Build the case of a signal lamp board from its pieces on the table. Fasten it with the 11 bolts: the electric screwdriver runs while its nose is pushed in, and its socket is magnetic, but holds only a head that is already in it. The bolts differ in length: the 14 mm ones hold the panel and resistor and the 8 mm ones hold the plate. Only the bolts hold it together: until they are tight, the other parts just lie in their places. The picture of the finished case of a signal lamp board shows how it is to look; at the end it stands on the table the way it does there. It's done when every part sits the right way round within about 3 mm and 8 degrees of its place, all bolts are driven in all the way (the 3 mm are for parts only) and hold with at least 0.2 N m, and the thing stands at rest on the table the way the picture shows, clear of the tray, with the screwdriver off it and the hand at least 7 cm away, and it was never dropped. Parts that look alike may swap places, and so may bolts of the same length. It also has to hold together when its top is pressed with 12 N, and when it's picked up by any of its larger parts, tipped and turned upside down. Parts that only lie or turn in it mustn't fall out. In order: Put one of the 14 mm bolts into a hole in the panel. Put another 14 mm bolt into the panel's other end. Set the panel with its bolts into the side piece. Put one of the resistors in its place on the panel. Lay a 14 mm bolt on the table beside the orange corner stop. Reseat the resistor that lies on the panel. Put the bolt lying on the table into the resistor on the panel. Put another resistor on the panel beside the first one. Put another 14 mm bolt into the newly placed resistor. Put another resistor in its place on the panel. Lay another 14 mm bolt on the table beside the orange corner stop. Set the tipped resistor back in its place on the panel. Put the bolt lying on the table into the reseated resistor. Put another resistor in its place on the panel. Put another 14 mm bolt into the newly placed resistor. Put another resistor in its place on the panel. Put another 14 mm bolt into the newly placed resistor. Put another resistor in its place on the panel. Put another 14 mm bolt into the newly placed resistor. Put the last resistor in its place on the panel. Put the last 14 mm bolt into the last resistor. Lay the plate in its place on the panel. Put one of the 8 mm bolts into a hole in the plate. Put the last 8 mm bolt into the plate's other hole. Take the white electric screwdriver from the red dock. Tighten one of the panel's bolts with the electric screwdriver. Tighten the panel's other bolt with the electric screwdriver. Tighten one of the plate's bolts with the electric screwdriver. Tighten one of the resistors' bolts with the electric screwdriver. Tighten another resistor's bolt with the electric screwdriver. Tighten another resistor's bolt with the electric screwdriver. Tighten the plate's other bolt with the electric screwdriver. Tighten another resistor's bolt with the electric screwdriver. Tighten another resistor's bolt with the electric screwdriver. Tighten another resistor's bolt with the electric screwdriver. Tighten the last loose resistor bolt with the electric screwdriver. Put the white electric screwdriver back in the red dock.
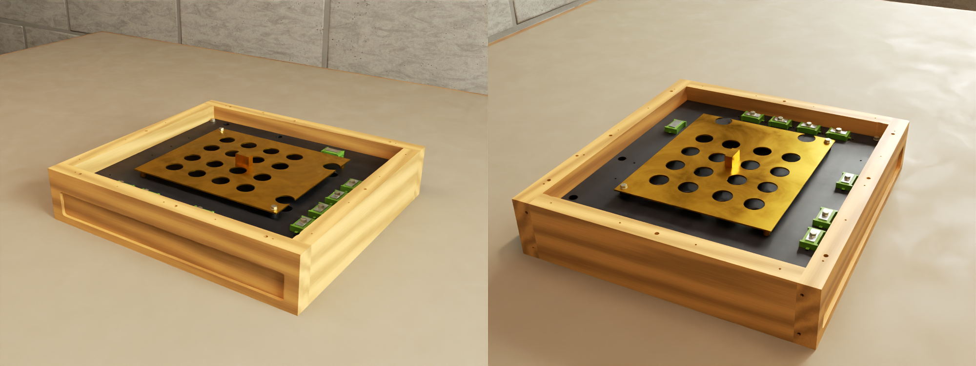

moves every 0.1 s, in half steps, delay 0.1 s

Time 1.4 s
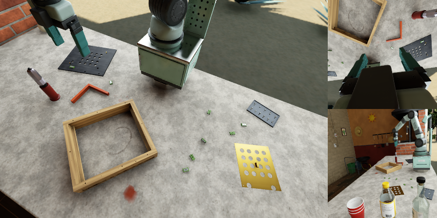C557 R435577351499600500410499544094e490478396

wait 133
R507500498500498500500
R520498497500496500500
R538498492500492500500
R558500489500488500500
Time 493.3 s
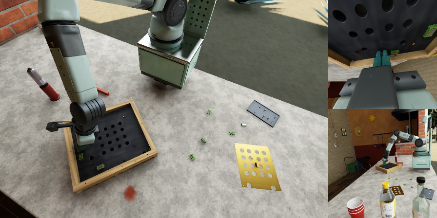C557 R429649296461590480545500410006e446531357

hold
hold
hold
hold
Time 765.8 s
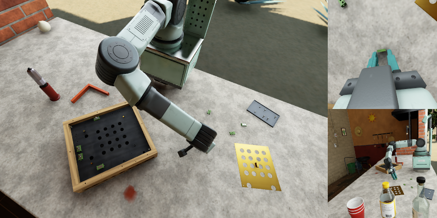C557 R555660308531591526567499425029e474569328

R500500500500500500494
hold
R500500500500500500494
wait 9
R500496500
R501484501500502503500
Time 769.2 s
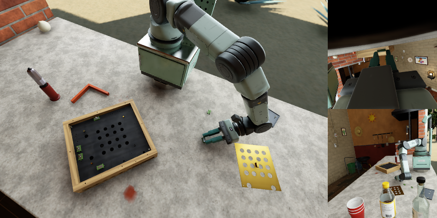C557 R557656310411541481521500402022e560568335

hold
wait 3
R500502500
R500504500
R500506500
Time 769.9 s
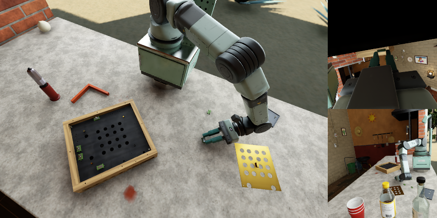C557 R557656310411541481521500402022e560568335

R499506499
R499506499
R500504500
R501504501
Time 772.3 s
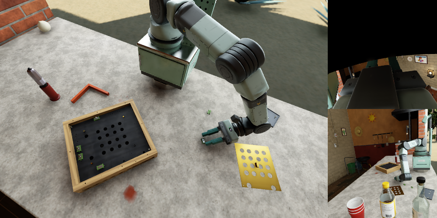C557 R557656310411540481521500402033e560568336

R496490499511502460500
R497500500512502450500
R500504500513502443500
R501506501513502443500e393442472
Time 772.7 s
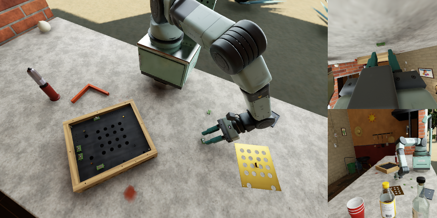C557 R556653310425565485521500402033e548553330

R501506501513502443500
R503506500512500442500
R503506500512500442500
R503506500512500442500
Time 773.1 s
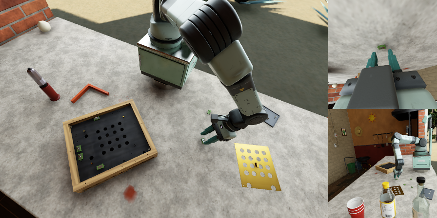C557 R557655310459591492520501402033e525542325

R503504500509500450500
R501504499505500463500e414508500
R501504499502500477500
R500504500503500489500
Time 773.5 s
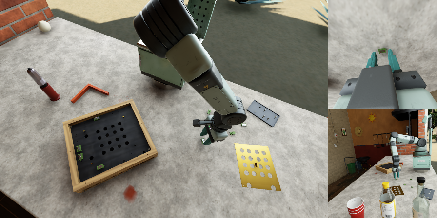C557 R557655310495600498521499402033e503541325

R500502500503500494500
hold
hold
hold
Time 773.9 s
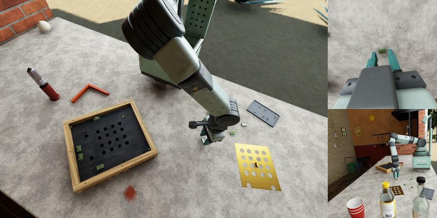C557 R557656310501600500521500402033e499542325

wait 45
R500502500
R500508500
R499512501
R497510500
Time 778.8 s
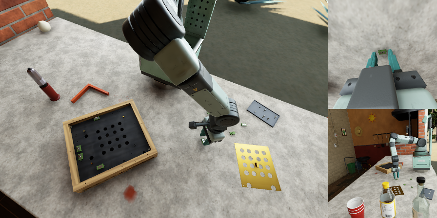C557 R557657310500600500521500402033e499542325

R499508499
R500508500500502500500
R500508500
R500508500
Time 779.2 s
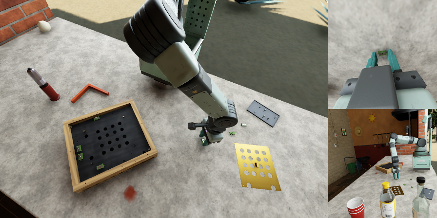C557 R557659310500600500520500402033e499544324

R500506500
R500504500
R500504500
R500506500
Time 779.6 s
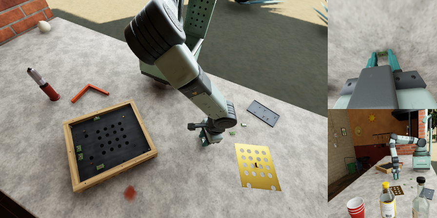C557 R557660310500600500520500402033e500545324

R500506500
R500504500
R500504500
R500506500
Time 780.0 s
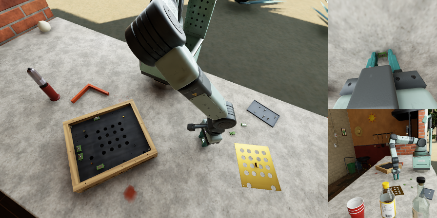C557 R557661310500600500520500402033e500545324

hold
R500500500
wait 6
R500498500
R500496500500500500494
hold
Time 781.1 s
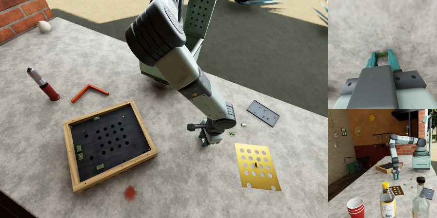C557 R557661310500600500520500402033e500546324

hold
R500500500500500500494
hold
R500500500500500500494
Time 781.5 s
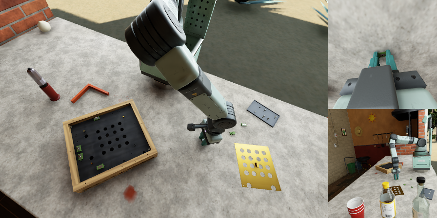C557 R557661310500600500520500402022e500545324

hold
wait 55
R500496500
R500484500
R499468499
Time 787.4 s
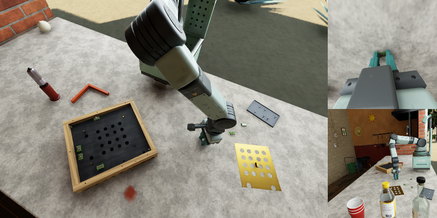C557 R557661310500600500520500402022e500545324

R496446499499500501500
R491428497496502501500
R484410496494504503500e478430529
R477402492493506504500
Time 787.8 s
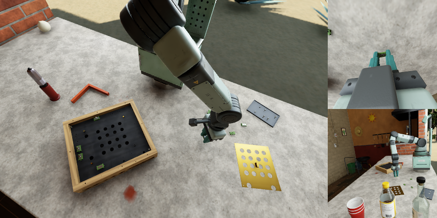C557 R556649310500600498519498402022e498536327

R464400488487508507500
R455406487485510510500e482418550
R442408483479512513500
R433416480478514515500
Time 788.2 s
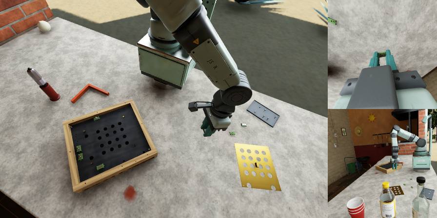C557 R549628307494599489514490402022e493518337

R425422477475516517500
R416426477474518522500e498434562
R412432476472518523500
R406436473471520525500
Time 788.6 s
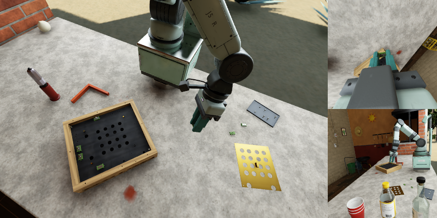C557 R532610303480594472505472404022e492501351

R405444475472520526500
R398448473471520527500
R393450475471522530500
R396454478472522532500e502496507
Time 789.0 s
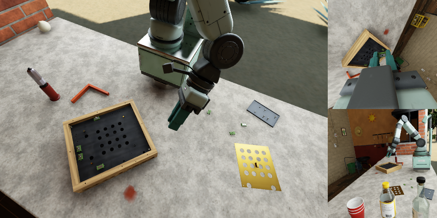C557 R511597297457580457498452412022e494492361

R394456478472522534500
R391460478474522536500
R394462478475522537500
R394466478477522539500
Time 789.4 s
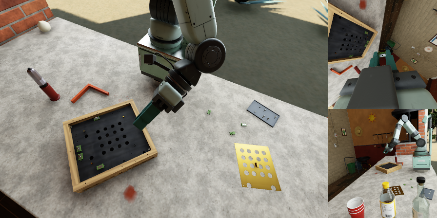C557 R487588292433557453498435424022e494492361

R395470479478522540500
R394474481480522541500
R392474479481524543500e476552449
R394476481484524543500
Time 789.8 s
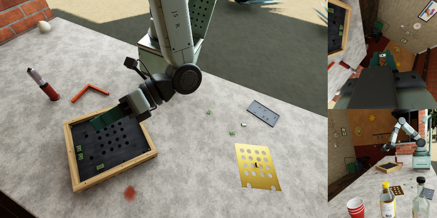C557 R463581288413526459507424436022e492499353

R395480482487522543500
R402484483487520543500
R412488485489520540500
R428492486493516533500
